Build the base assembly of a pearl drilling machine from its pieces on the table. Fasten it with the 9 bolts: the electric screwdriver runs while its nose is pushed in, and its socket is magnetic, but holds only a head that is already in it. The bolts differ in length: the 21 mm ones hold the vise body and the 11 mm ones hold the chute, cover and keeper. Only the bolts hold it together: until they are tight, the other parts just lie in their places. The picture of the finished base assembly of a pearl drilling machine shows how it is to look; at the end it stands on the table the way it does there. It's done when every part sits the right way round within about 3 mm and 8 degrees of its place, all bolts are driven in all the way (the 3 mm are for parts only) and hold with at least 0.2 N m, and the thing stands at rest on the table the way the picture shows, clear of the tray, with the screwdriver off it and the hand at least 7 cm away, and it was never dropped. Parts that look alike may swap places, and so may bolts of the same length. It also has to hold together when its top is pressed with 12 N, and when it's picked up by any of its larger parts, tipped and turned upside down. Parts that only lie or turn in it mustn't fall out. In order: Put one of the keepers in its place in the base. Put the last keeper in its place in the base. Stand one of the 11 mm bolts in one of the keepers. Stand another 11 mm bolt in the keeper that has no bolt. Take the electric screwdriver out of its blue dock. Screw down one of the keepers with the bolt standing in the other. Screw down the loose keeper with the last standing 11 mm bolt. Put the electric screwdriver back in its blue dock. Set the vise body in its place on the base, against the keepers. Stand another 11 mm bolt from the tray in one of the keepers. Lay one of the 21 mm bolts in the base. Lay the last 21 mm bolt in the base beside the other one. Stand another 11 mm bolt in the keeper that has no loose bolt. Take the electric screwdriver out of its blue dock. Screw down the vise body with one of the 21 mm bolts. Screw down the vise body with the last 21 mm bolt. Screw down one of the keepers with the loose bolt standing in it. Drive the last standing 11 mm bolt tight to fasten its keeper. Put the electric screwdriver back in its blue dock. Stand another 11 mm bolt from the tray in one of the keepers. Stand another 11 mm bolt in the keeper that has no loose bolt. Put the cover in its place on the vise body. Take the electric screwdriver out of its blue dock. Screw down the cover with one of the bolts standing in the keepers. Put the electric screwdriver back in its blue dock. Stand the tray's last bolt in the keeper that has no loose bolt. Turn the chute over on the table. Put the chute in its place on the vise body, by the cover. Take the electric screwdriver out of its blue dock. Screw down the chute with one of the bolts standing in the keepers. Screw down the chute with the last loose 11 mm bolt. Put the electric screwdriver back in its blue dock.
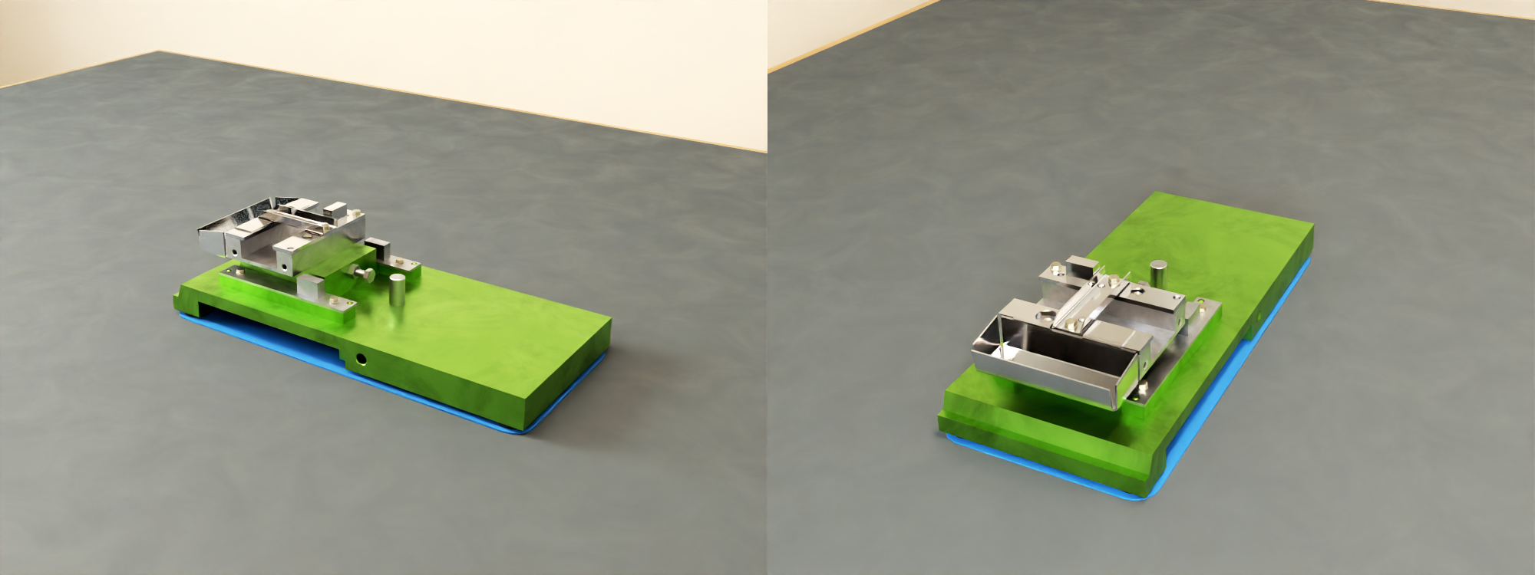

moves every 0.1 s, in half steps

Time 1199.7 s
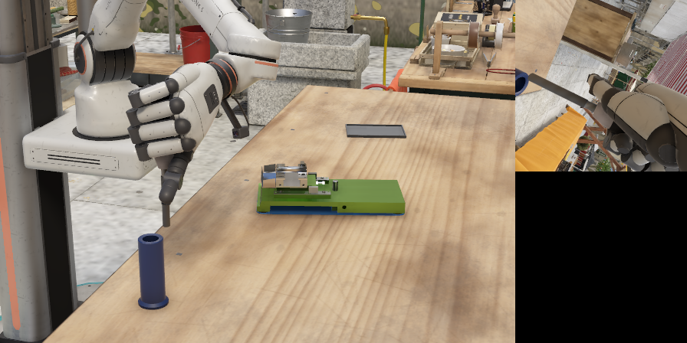C519 R448599545405526481521504402000t593635613i531551594m508550580r484549576l460557588e450541674

R488502493
hold
hold
hold
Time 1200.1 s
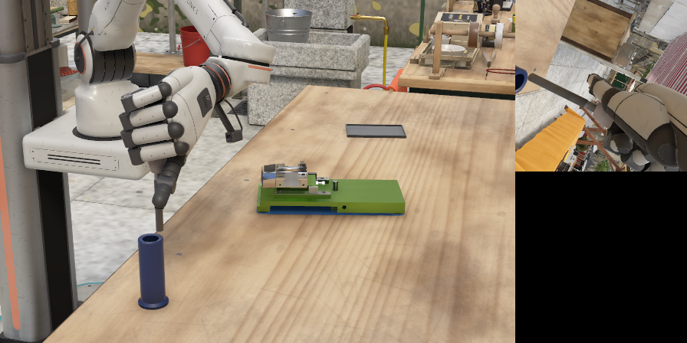C519 R447599544406526480522504402000t593635613i531551594m508550580r484549576l460557588e450541673

hold
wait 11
R497496503
R488498508
R483500510
